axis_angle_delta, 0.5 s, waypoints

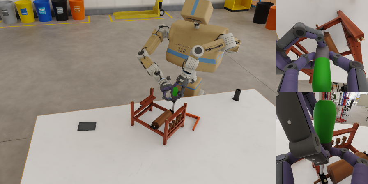R 575 109 186, 53 81 -24, 83 -55 0, 24, tips 0 -19 128, 0 21 129. L 571 98 207, 30 -23 -93, 56 83 -3, 23, tips 0 21 145, 0 -19 145. Base. Camera 1643 503 1006, -70 -44 -56, -54 84 1

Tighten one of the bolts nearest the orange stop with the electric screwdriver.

right position: 0.1 -0.1 -0.2; rotation: -0.43 -0.58 -0.69 0.5; gripper: 1.0; thumb: 0.0 1.3 -0.6; index: 0.0 -2.2 -1.1
left position: 0.0 0.0 -0.2; rotation: 0.94 -0.30 0.13 0.4; gripper: 0.9; thumb: 0.0 -2.1 -0.9; index: 0.0 3.3 -1.8
base: 0.0 0.0 0.0
